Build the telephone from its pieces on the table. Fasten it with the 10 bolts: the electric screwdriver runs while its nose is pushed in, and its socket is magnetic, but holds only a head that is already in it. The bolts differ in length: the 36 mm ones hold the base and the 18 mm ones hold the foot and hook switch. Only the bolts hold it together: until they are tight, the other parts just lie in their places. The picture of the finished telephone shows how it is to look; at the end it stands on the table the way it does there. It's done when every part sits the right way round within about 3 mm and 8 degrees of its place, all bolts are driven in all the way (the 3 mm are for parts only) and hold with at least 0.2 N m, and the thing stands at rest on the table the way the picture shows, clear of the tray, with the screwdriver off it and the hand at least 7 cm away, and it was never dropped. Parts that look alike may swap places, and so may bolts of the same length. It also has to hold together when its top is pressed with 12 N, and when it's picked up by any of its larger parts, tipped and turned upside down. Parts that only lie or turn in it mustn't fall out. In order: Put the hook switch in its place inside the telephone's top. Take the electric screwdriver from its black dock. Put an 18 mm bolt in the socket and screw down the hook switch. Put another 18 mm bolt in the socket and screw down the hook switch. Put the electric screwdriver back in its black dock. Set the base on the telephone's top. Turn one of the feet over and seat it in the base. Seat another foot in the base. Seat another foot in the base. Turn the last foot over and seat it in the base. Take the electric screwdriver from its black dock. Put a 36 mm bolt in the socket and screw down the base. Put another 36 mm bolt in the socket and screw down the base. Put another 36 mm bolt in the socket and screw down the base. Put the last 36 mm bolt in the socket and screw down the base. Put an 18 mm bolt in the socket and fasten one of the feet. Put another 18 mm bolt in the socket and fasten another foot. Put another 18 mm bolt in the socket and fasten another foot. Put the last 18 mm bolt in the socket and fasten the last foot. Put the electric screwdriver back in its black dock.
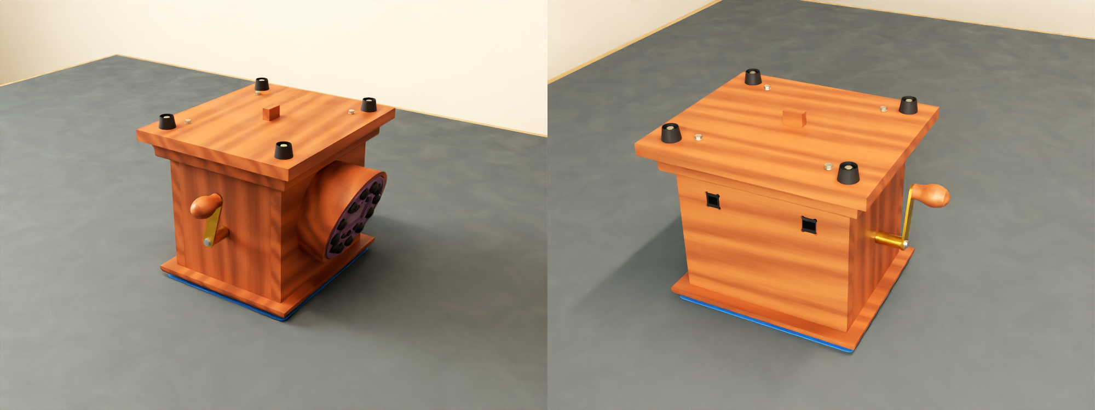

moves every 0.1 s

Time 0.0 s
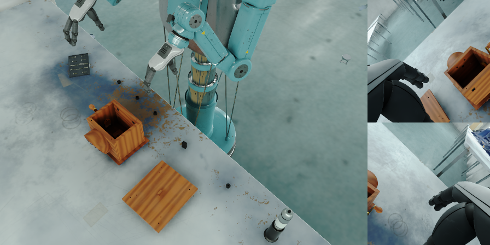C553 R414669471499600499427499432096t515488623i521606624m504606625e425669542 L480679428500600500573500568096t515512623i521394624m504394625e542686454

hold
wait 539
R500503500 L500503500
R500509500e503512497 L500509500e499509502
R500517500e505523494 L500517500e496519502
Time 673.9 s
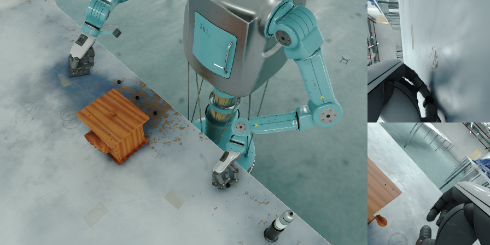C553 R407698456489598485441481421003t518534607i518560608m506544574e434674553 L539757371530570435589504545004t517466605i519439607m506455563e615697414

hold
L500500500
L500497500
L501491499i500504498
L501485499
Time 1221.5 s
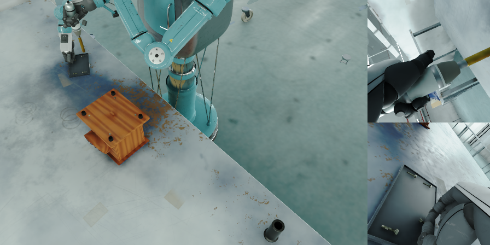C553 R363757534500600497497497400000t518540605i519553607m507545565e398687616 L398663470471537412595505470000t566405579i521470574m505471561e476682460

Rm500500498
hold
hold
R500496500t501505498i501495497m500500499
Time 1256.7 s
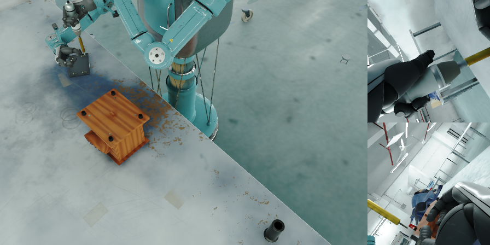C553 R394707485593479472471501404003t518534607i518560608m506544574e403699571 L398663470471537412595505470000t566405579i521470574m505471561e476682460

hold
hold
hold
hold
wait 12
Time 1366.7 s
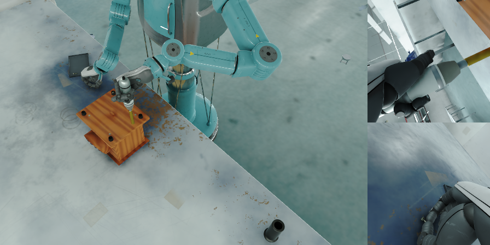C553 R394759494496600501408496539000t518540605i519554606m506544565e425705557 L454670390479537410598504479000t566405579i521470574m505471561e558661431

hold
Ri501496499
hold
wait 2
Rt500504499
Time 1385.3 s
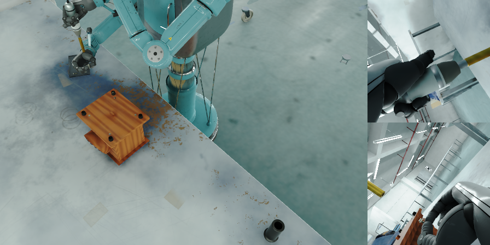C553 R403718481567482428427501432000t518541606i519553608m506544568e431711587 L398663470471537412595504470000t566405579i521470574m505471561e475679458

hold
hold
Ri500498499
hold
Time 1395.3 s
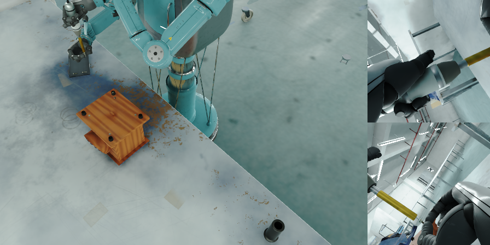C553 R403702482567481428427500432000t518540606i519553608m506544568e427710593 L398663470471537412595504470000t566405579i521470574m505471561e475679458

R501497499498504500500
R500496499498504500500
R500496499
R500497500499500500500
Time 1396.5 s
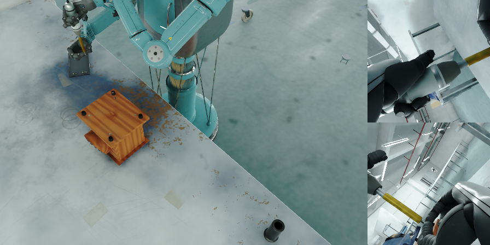C553 R403700481568479430428498431000t518540606i519553608m506544568e427710592 L398663470471537412595504470000t566405579i521470574m505471561e475679458

R499499501500506500500
R499499500500507500500
R500500500500507500500e508501504
R500500499500506500500
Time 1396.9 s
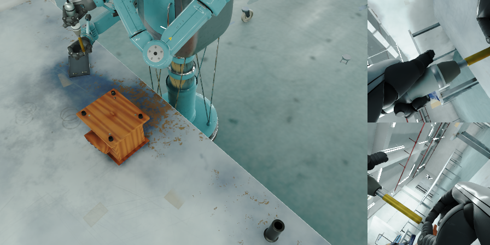C553 R402700481561479424422498438000t518540606i519553608m506544568e430710593 L398663470471537412595504470000t566405579i521470574m505471561e475679458

R501500499500505500500
hold
R501500499
R501500499500499500500
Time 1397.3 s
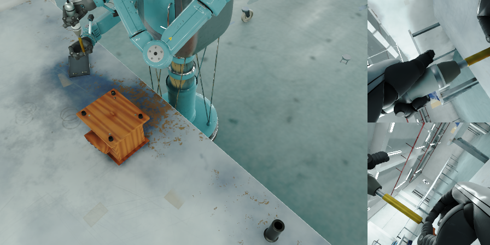C553 R403700481558479421419498441000t518540606i519553608m506544568e432711593 L398663470471537412595504470000t566405579i521470574m505471561e475679458

R502500500500497500500
R501499501500495500500
R500499502500493500500
R499499502500493500500
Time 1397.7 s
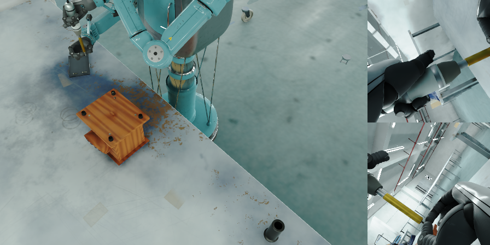C553 R403700481563479425423498436000t518540606i519553608m506544568e429710593 L398663470471537412595504470000t566405579i521470574m505471561e475679458

R498500501500493500500
R498500500500495500500
R498500499500497500500
hold
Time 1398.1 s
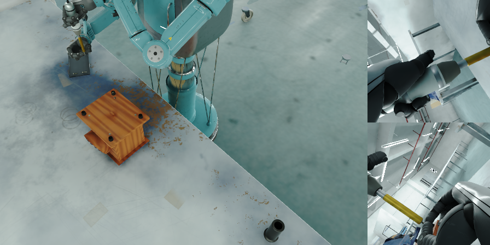C553 R403700481568479430428498431000t518540606i519553608m506544568e426709592 L398663470471537412595504470000t566405579i521470574m505471561e475679458

R500499499500501500500
R501499500500503500500
R501499500500504500500
R501500500500504500500
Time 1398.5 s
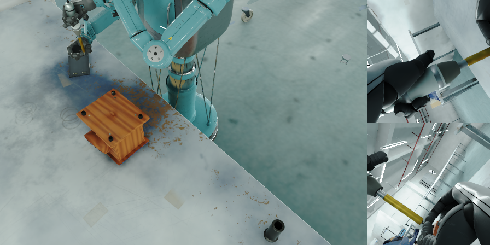C553 R403699481566479428426498432000t518540606i519553608m506544568e427710593 L398663470471537412595504470000t566405579i521470574m505471561e475679458

R501502500500504500500
R501503501
R500505501
R500507500
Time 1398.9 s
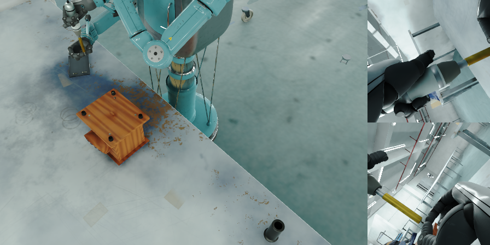C553 R403700481563479425424498436000t518540606i519553608m506544568e429710593 L398663470471537412595504470000t566405579i521470574m505471561e475679458

R501508500
R501507500
R500505500
R500503500t500502499
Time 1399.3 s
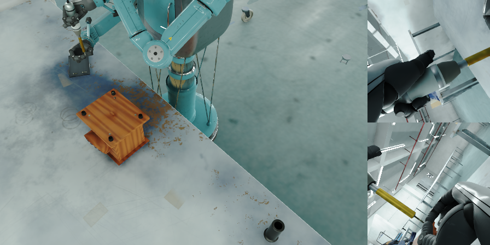C553 R403703481563479426424498436000t518541606i519553607m506544568e431711592 L398663470471537412595504470000t566405579i521470574m505471561e475679458

hold
hold
hold
hold
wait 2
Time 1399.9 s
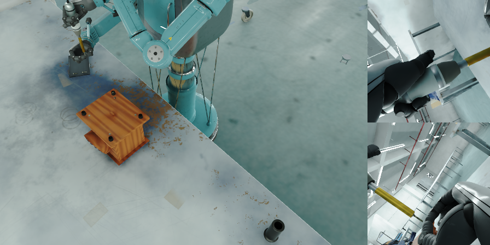C553 R403704481563479426424498436000t518541606i519552607m506544568e431711592 L398663470471537412595504470000t566405579i521470574m505471561e475679458

hold
hold
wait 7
R499500501
R496503505t500500499i500501500m500500502
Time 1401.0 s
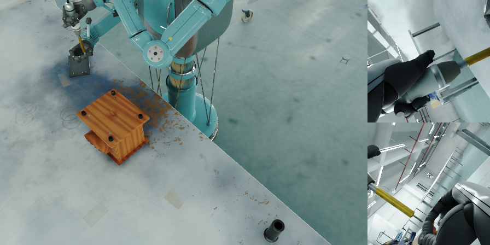C553 R403704482563479426424498436000t518541606i519552607m506544568e431711592 L398663470471537412595504470000t566405579i521470574m505471561e475679458

R491506510500501500500t500498500i500502500m500500505
R486507516t500493501i499507501m500500505
R484506520t500493501i499507501m500500505
R488504514m500500502
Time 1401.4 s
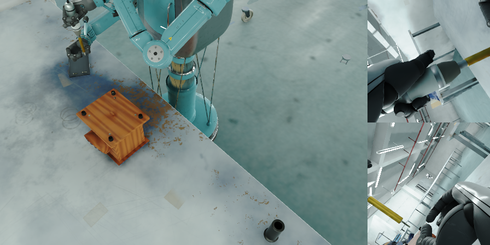C553 R397706488563479425423498436001t518535606i518559608m507544573e430710594 L398663470471537412595504470000t566405579i521470574m505471561e475679458

Rm500500501
R500500500
hold
hold
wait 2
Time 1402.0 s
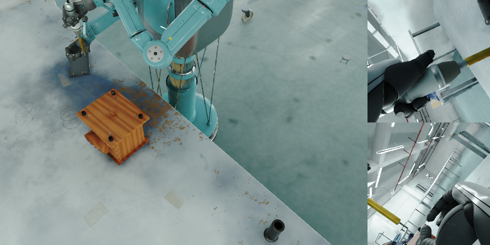C553 R397707489563479425423498436003t518534607i518560608m507544574e430710595 L398663470471537412595504470000t566405579i521470574m505471561e475679458

hold
hold
hold
hold
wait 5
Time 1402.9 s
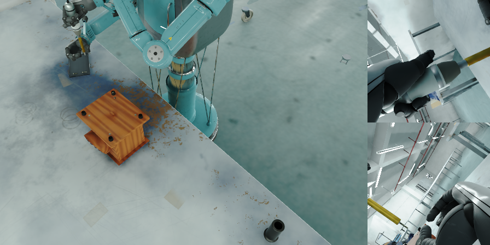C553 R397707488563479425423498436003t518534607i518560608m507544574e430710595 L398663470471537412595504470000t566405579i521470574m505471561e475679458

hold
hold
hold
hold
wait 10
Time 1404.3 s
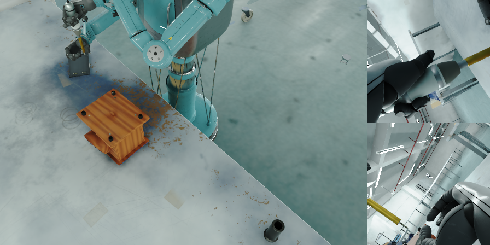C553 R397707489563479425423498436003t518534607i518560608m507544574e430710595 L398663470471537412595504470000t566405579i521470574m505471561e475679458

hold
hold
hold
hold
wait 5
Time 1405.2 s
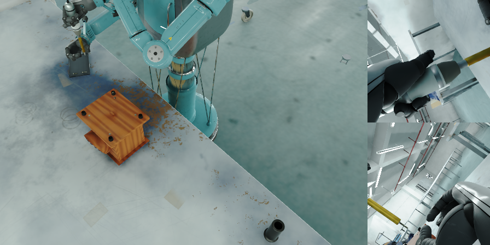C553 R397707488563479425423498436003t518534607i518560608m507544574e430710595 L398663470471537412595504470000t566405579i521470574m505471561e475679458

hold
hold
hold
hold
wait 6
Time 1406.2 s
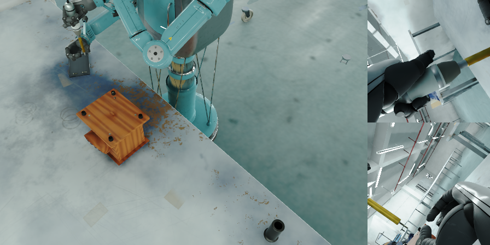C553 R397707488563479425423498436003t518534607i518560608m507544574e430710595 L398663470471537412595504470000t566405579i521470574m505471561e475679458

hold
hold
hold
hold
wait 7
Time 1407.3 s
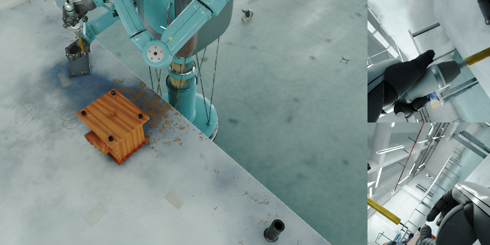C553 R397707488563479425423498436003t518534607i518560608m507544574e430710595 L398663470471537412595504470000t566405579i521470574m505471561e475679458

hold
hold
hold
hold
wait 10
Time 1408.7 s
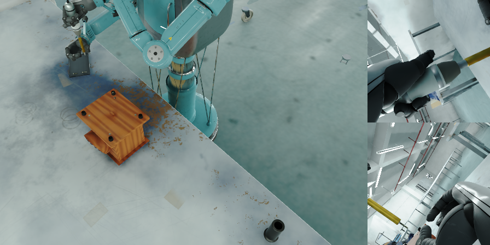C553 R397707488563479425423498436003t518534607i518560608m507544574e430710595 L398663470471537412595504470000t566405579i521470574m505471561e475679458

hold
hold
hold
hold
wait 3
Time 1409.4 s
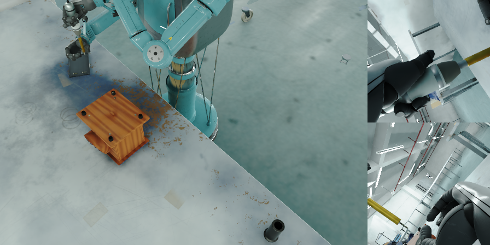C553 R397707488563479425423498436003t518534607i518560608m507544574e430710595 L398663470471537412595504470000t566405579i521470574m505471561e475679458

hold
hold
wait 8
R500501501501499501500 L501500497
R501503502503497503500 L503500494
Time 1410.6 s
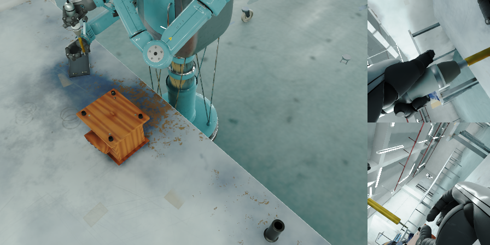C553 R397707489563480425423498436003t518534607i518560608m507544574e430710595 L398663470471537412595504470000t566405579i521470574m505471561e476679458

R501506503506495506500 L505500489
R501508504508493509500 L506500484
R502510504509491511500 L508502478
R502512505510490512500 L510502473
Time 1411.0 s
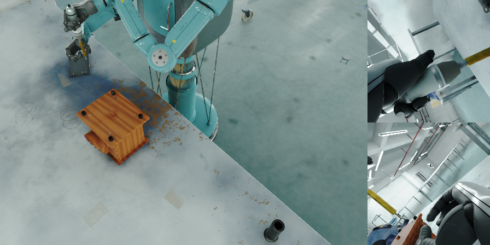C553 R397710490570492429429496430003t518534607i518560608m507544574e422708598 L400663465471537412595504470000t566405579i521470574m505471561e480680454

R501512506510491512500 L511502470
R501512507509491513500 L512502470
R501512508509490513500 L512502470
R499512508508490514500 L512501469
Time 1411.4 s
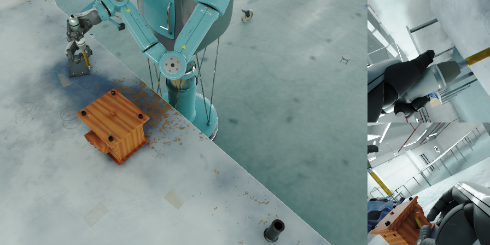C553 R398716493579518442442494419003t518534607i518560608m507544574e413703600 L406665451471537412595504470000t566405579i521470574m505471561e490681446

R499512508508491514500 L512501469
R498511508507491514500 L512502470
R497511509507491514500 L512502470e526496483
R496511510506491515500 L512502469
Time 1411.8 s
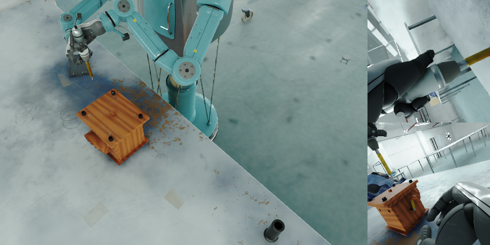C553 R398721497580537453453492412003t518534607i518560608m507544574e406700601 L410665440471537412595504470000t566405579i521470574m505471561e501681439

R496511510505491515500 L512501469
R496511510505491515500 L512502469
R495510509505491516500 L512502469
R494510509504491516500e487490502 L512503469501500500500
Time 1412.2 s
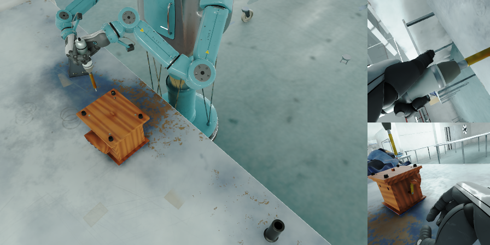C553 R396727501575557467466490406003t518534607i518560608m507544574e401696601 L416666427471537412595504470000t566405579i521470574m505471561e512679434

R493510510503491516500 L512502470
R492510510503491516500 L511501470
R492509509502491516500 L511501470
R492509509501491516500 L512502470
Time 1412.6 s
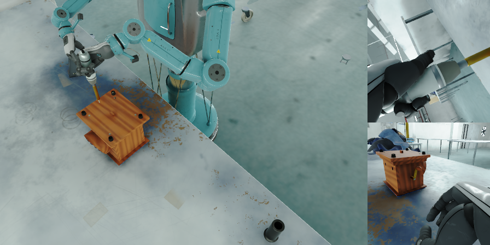C553 R391733506561576480483488402003t518534607i518560608m507544574e397693602 L421667412471537412595504470000t566405579i521470574m505471561e522676431

R491509509501491516500 L512502470
R490508509501492516500 L512502470
R489507508500492516500 L512501469
R489507507499492516500 L512502470
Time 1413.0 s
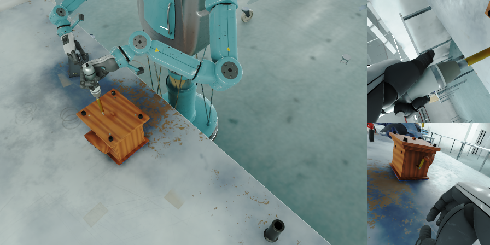C553 R387736510544589487499486401003t518534607i518560608m507544574e395691603 L427669400471537412595504470000t566405579i521470574m505471561e531672429

R488506507498492516500 L512502471
R488506506497492516500 L512503472
R488505506497491516500 L510504475
R488505505497492516500 L508506479
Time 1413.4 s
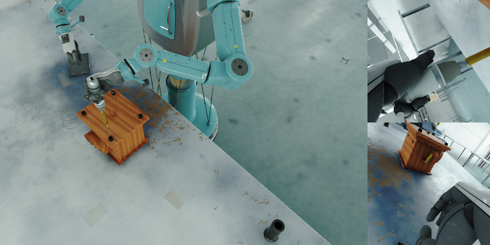C553 R382739512526596487512483402003t518534607i518560608m507544574e394689605 L431670389471537412595504470000t566405579i521470574m505471561e537669428

R488506505496493515500 L506507485
R489509504496494513500 L504508489
R492513503497495509500 L502507495
R495516502498497506500 L501506498
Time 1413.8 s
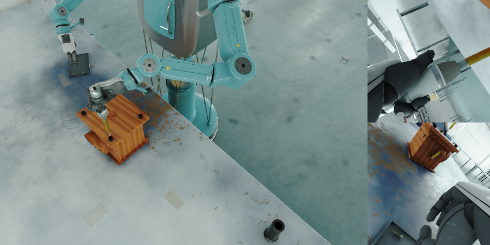C553 R376743514507598483526482405003t518534607i518560608m507544574e395690606 L433673383471537412595504470000t566405579i521470574m505471561e539668428

R498515501 L500504500
R500512501 L500502501
R501507500 L500501501
R500503500
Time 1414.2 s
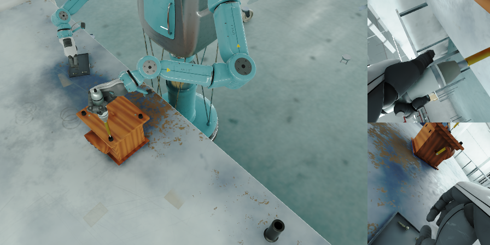C553 R375748514505598482528482406003t518534607i518560608m507544574e397691605 L433675383471537412595504470000t566405579i521470574m505471561e540669428

hold
hold
hold
hold
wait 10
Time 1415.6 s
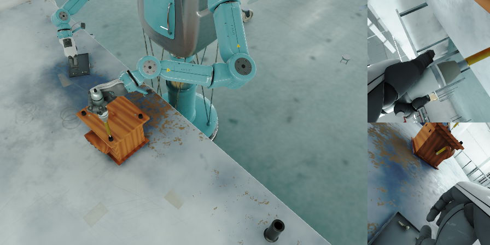C553 R375748514505598483528482406003t518534607i518560608m507544574e397691605 L433675383471537412595504470000t566405579i521470574m505471561e540669428

hold
hold
hold
hold
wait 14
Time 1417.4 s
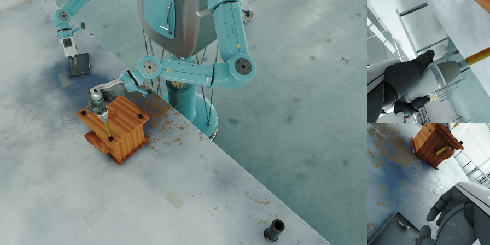C553 R375748514505598483528482406003t518534607i518560608m507544574e397691605 L433675383471537412595504470000t566405579i521470574m505471561e540669428

hold
hold
hold
hold
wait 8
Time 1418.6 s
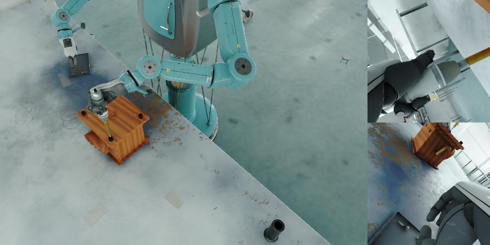C553 R375748514505598483528482406003t518534607i518560608m507544574e397691605 L433675383471537412595504470000t566405579i521470574m505471561e540669428

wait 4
L500500500
hold
L500502501
L500503501
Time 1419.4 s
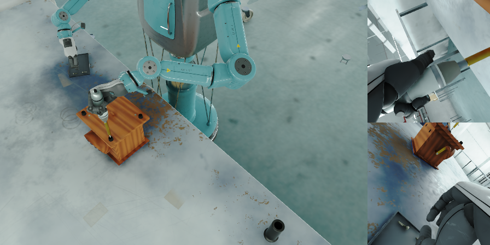C553 R375748514505598483528482406003t518534607i518560608m507544574e397691605 L433675383471537412595504470000t566405579i521470574m505471561e540669428

L499503500
L500502500
L500502500
L500502500
